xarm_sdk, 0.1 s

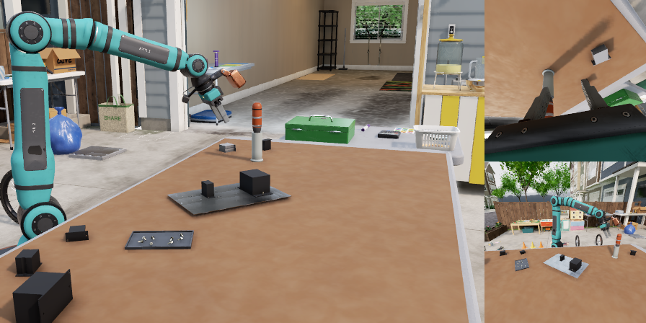R 552 447 159, 39 30 -87, -62 79 -1, 60. Camera 1116 -1372 475, -25 94 -25, 97 26 0
arm.set_servo_cartesian([551.6, 446.9, 158.9, -179.6, 29.1, -141.5])
arm.set_gripper_position(467)

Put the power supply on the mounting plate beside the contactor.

arm.set_servo_cartesian([522.3, 497.9, 139.8, -180.1, 34.4, -132.8])
